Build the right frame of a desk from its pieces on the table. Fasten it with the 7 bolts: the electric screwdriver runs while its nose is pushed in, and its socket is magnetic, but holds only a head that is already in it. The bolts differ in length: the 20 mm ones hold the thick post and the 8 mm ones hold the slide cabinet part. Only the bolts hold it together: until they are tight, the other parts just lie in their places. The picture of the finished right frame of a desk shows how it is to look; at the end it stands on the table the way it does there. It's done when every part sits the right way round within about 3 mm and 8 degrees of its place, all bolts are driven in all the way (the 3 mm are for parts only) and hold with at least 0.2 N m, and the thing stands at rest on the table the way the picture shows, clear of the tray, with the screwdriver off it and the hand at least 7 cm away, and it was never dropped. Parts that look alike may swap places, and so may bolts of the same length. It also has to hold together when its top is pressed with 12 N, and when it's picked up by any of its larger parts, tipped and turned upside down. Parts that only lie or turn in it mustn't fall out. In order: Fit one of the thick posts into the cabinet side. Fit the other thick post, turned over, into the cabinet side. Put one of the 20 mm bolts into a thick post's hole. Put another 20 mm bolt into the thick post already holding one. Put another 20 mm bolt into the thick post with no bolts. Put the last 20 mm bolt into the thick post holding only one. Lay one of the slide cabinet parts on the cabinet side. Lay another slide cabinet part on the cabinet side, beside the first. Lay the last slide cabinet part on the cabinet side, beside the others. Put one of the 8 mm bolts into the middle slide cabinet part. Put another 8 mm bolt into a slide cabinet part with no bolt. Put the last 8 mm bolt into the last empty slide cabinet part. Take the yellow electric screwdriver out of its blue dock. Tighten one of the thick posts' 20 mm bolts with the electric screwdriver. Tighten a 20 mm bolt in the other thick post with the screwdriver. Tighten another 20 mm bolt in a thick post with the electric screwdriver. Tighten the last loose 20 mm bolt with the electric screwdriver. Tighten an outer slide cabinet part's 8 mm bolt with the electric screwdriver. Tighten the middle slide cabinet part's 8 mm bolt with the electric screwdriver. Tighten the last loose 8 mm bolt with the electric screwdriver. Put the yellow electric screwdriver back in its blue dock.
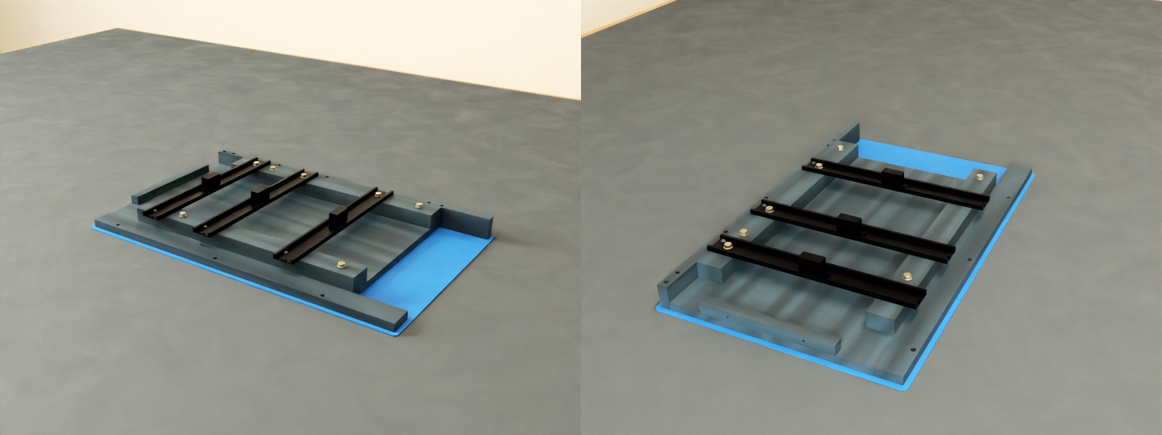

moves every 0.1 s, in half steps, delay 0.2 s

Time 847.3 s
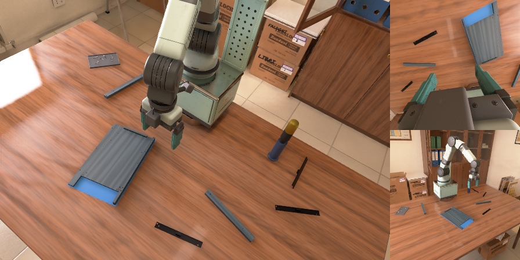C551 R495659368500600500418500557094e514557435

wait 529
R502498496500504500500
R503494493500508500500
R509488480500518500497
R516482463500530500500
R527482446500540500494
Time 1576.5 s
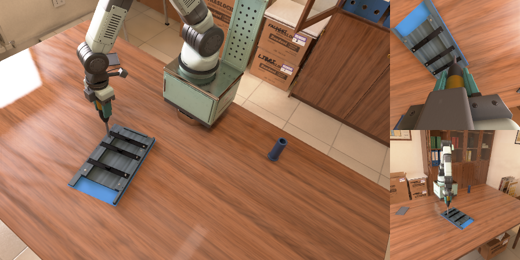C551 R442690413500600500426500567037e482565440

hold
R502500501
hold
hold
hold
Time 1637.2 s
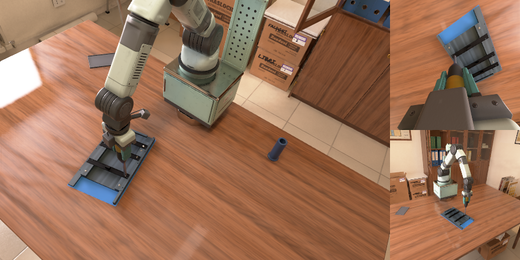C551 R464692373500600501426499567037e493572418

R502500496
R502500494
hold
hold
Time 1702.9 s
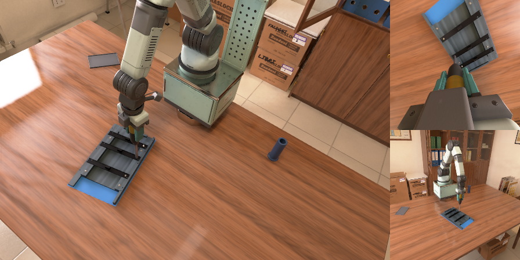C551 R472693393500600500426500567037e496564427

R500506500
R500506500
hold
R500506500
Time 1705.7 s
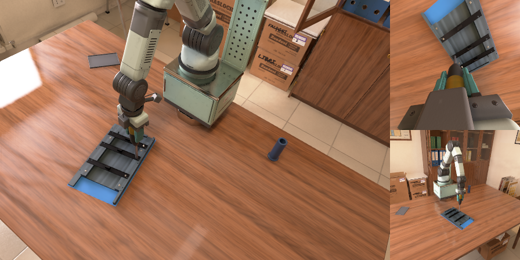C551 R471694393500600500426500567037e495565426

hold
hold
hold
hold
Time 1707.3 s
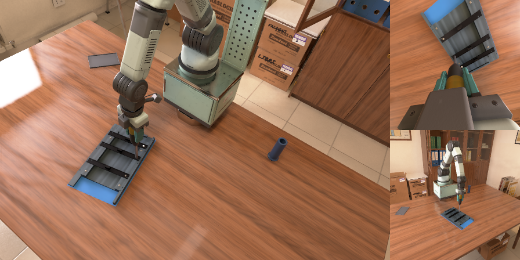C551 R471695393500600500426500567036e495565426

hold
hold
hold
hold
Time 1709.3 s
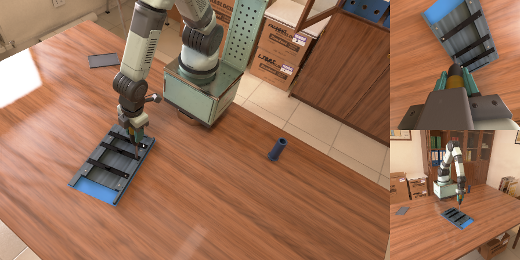C551 R471695393500600500426500567036e495565426

hold
R502504501
R499500502
R499492502
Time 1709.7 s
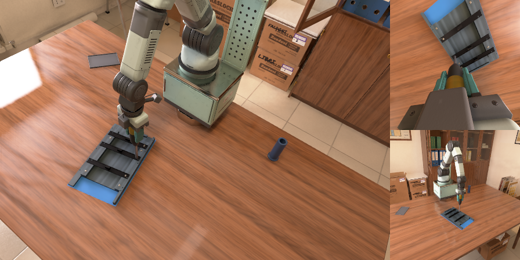C551 R471694393500600500426500567036e495565426

R499484502
R502476510
R506468522
R512476538
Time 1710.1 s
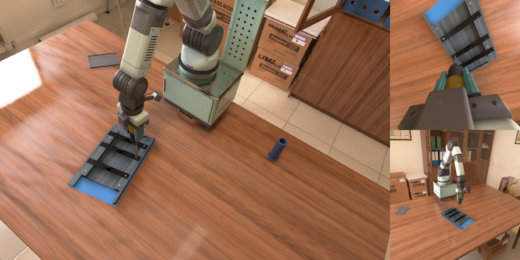C551 R472691393500600500426500567036e497563429

R517490553
R514500549
R509504534
R504504515
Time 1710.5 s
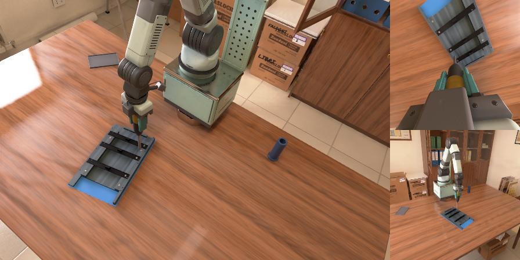C551 R474689403500600500426500567036e499559435

R502500505
hold
hold
R500498500
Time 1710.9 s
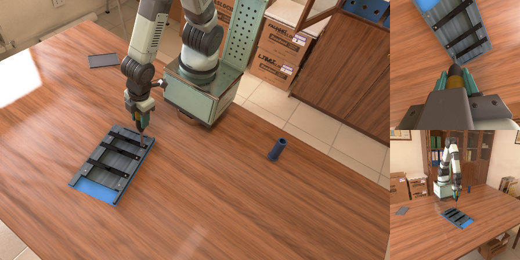C551 R475690405500600500426500567036e499559436

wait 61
R503500503
R508502508
R511504511
R511504511
R507504509
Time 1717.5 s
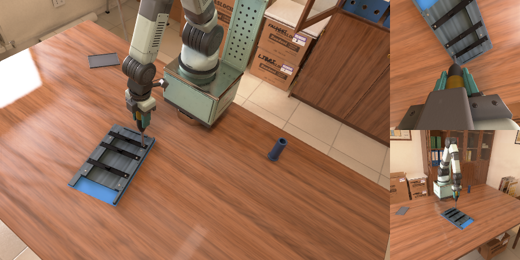C551 R476690406500600500426500567036e499559436

R503502503
hold
R500500500
hold
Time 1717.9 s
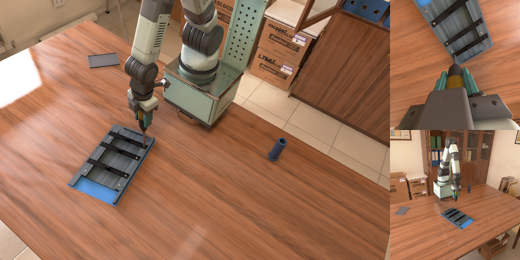C551 R477691407500600500426500567036e499559436

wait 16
R500500500
hold
hold
hold
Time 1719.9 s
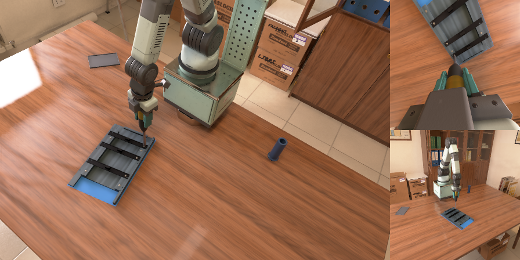C551 R477692407500600500426500567036e499560435

R500500500
hold
R499500497
hold
R497498497
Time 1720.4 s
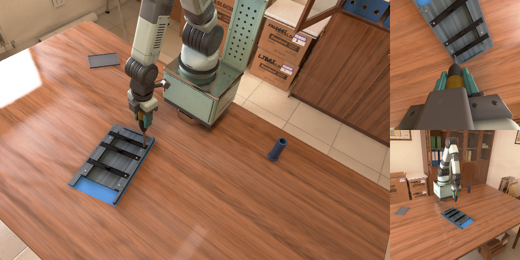C551 R477692407500600500426500567036e499560435

R497500497
R497500497
hold
R497500497
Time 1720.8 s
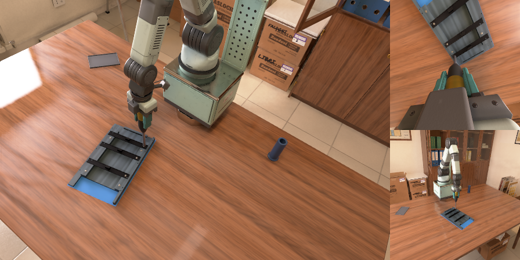C551 R477692406501600501426500567036e498560434

hold
R498500499
R499500502
R498500504
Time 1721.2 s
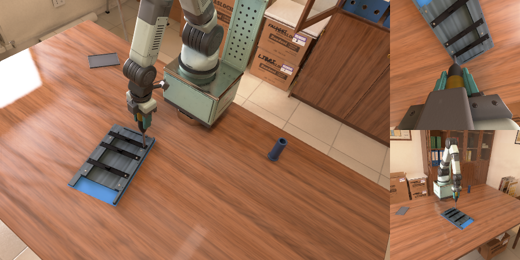C551 R477692406501600501426500567036e498560434

R500500504
R504500502
R504500500
R503500497
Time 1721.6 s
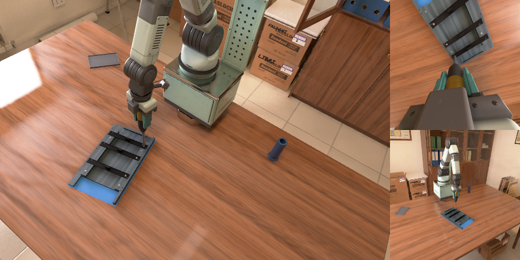C551 R477692407500600500426500567036e498560434

R502500496
hold
R501500498
hold
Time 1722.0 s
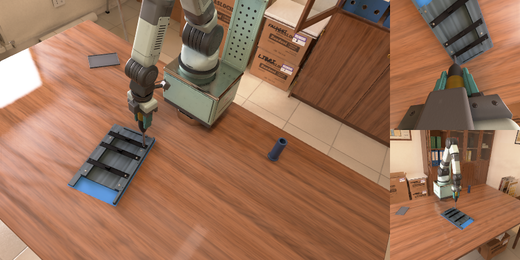C551 R477692407499600501426499567036e499560434

hold
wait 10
R503500497
R504500495
hold
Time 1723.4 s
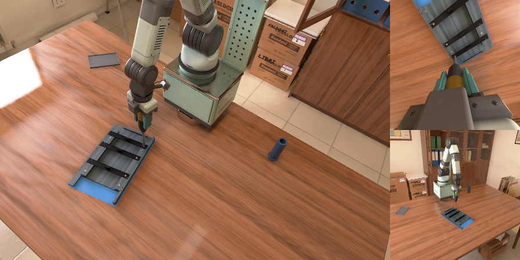C551 R477692407499600501426499567036e499560434

hold
R500500500
R501498503
R500500504
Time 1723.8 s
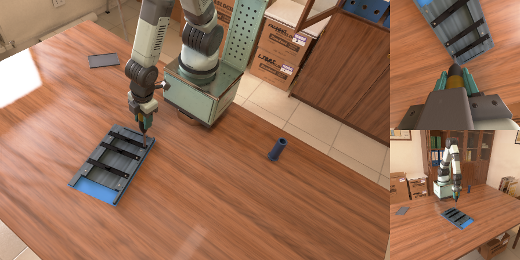C551 R477692406500600501426500567036e499560434

R498500506
R496500505
R496500500
R494500498
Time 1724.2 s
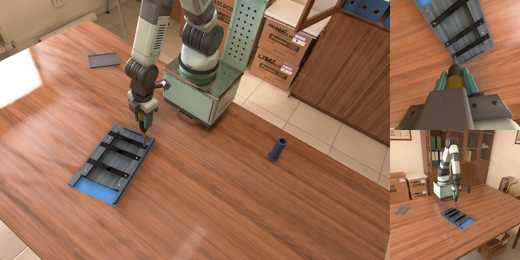C551 R477692407501600499426501567036e498560435

R497500497
hold
R502502501
R501500503
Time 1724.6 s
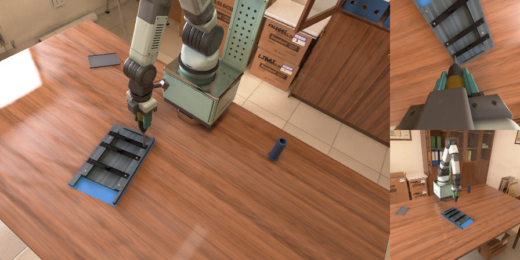C551 R477692406501600500426501567036e498560435

R499500502
hold
hold
hold
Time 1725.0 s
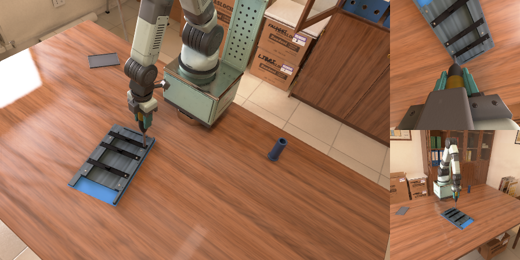C551 R477692407501600500426501567036e498560435

hold
hold
hold
hold
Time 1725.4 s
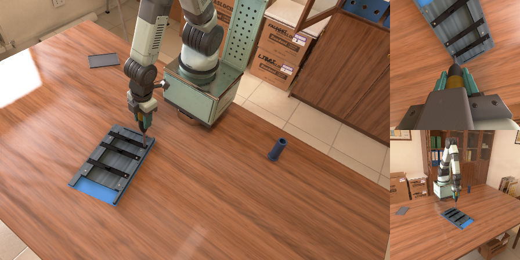C551 R477692407501600500426501567036e498560435

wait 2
R497500501
R497500503
R495500502
hold
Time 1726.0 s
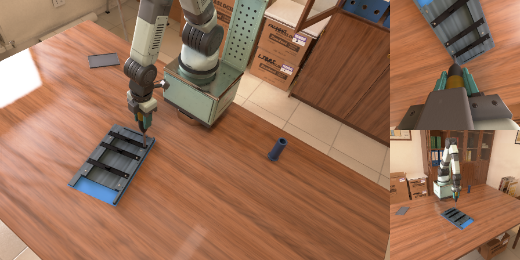C551 R477692407501600499426501567036e497560435

R497502503
hold
R502500501
R504498500
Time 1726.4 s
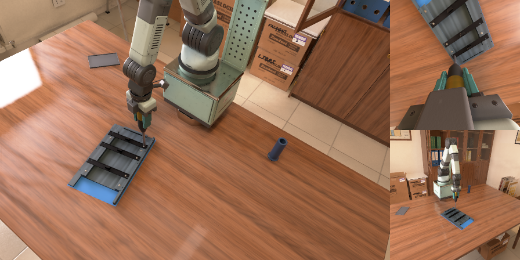C551 R476693407501600500426501567036e497560435

R505500498
R503500497
R500500496
hold
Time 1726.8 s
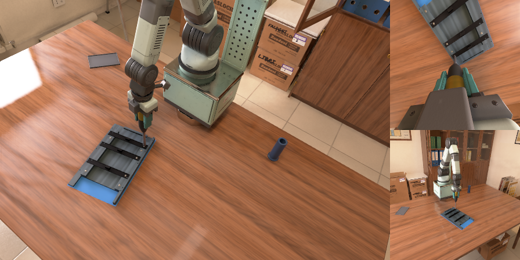C551 R477692407500600500426499567036e499560434

R497500497
R498500499
hold
R500500500
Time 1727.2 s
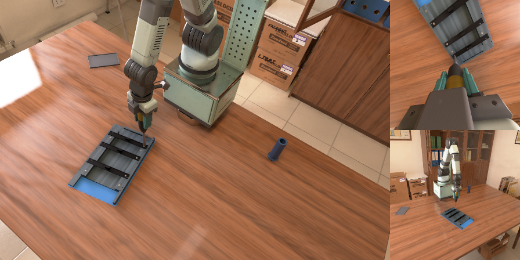C551 R477692407501600501426500567036e498560434

R500500500
hold
R500500500
hold
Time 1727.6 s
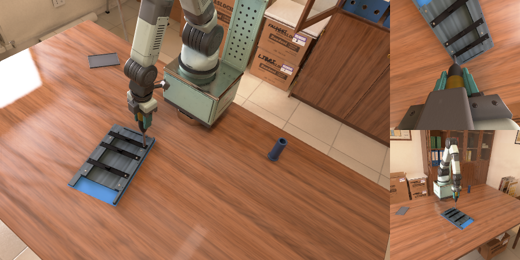C551 R477692407500600500426500567036e498560434

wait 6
R500502500
R500504500
R500506500
hold
hold
R500504500
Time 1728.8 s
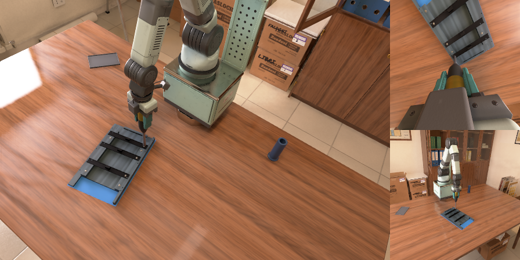C551 R477693407500600500426500567036e498560434

hold
R500506500
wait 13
R500500500
R500496500
R500492500
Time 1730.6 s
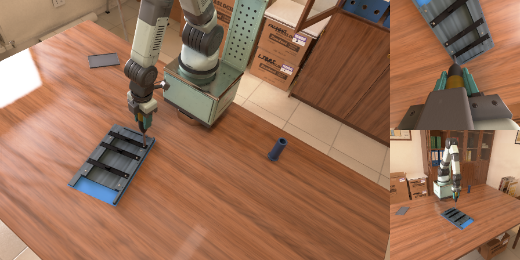C551 R477693407500600500426500567036e498560434

R499490497
R494486493
R491486492
R491488492
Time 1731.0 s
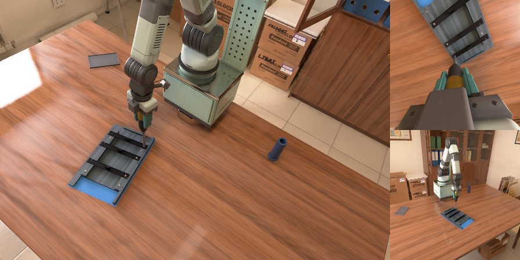C551 R476691406500600500426500567036e499560435

R494492493
hold
hold
hold
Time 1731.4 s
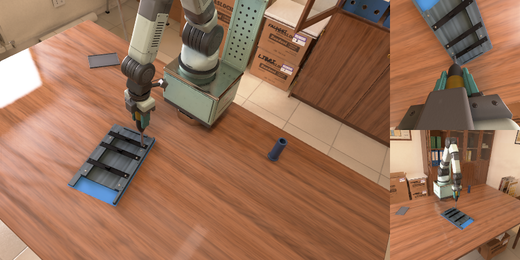C551 R475690405500600500426500567036e499559436

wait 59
R503500503
R506502507
R509502510
R510504513
R507504509
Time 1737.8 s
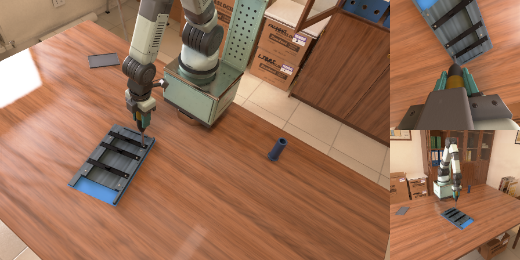C551 R476690406500600500426500567036e499559436

R505504504
hold
hold
hold
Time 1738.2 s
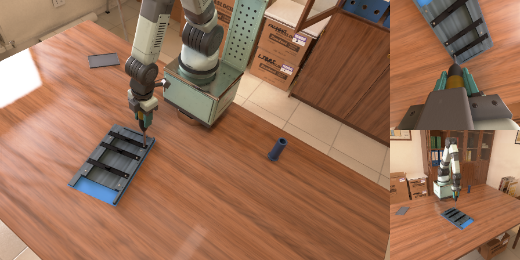C551 R477692407500600500426500567036e499559435

hold
hold
hold
hold
hold
hold
hold
hold
hold
hold
hold
hold
hold
hold
hold
hold
R498498499
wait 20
R500500500
hold
R500500500
hold
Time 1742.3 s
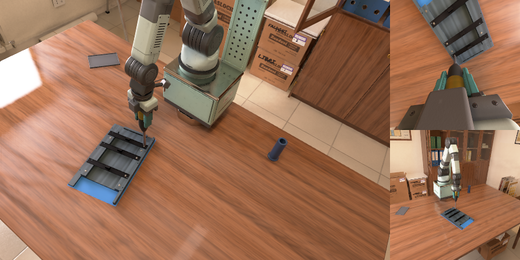C551 R477692407500600500426500567036e499560435

R498500499
hold
R499498497
R497498497
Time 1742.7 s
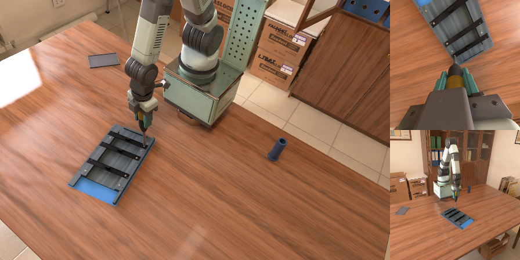C551 R477692407500600500426500567036e498560435

R497500497
R499500497
R499500497
R498500495
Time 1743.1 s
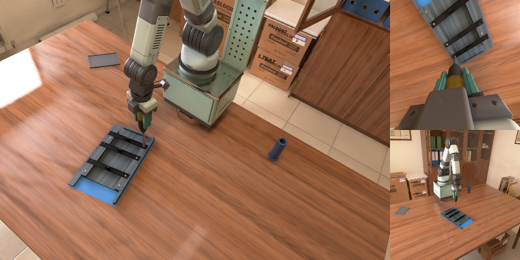C551 R476692407500600500426500567036e498560434

hold
hold
hold
R500500504
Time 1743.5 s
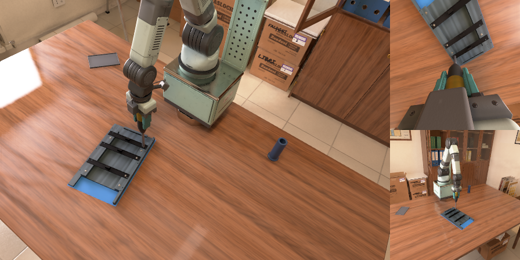C551 R476692406500600500426500567036e498560434

R499500506
R501500507
R503500503
R506500501
